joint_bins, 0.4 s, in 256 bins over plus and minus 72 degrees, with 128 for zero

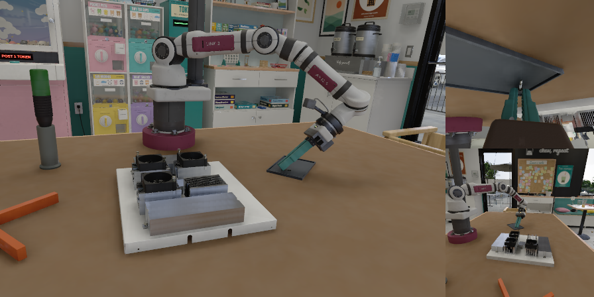R joints -44 76 50 -60 118 -52, 338 212 21, -22 -68 -70, 90 -42 13, 6. Camera 949 -277 298, -85 43 -30, 43 90 5

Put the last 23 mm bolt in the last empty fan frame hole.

128 129 127 128 128 128 66
